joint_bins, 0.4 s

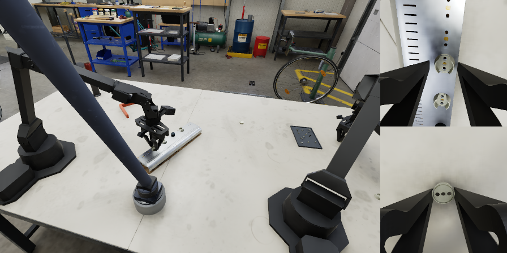R joints -28 34 81 0 66 108, 489 -699 15, -1 0 -100, 70 -71 -1, 22. L joints 71 19 98 2 61 43, 194 62 54, -2 -5 -100, 44 90 -6, 31. Camera -310 -211 571, 77 20 -60, 26 -97 1

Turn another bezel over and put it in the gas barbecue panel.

129 120 129 137 136 120 82 115 127 117 150 140 106 152
